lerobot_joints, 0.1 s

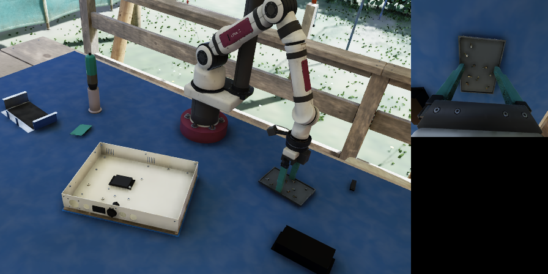R joints -76 40 113 -8 30 -14, 94 361 20, 1 1 -100, -99 13 -1, 71. Camera 969 546 768, -71 -39 -58, -54 84 9
{"j1.pos": -75.6, "j2.pos": 40.2, "j3.pos": 113.1, "j4.pos": -7.9, "j5.pos": 30.2, "j6.pos": -13.7, "grip.pos": 89}

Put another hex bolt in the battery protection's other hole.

{"j1.pos": -74.1, "j2.pos": 38.6, "j3.pos": 115.8, "j4.pos": -7.8, "j5.pos": 28.9, "j6.pos": -4.7, "grip.pos": 100}
